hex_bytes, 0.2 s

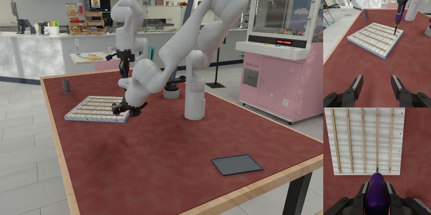R -192 315 1256, 0 100 0, 10 0 99, 35. L -144 371 908, -36 64 68, 88 0 47, 60. Camera 489, 0 36 93, 100 0 0

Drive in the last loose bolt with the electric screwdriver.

8008007A6800800800FF48008008008008008004B0
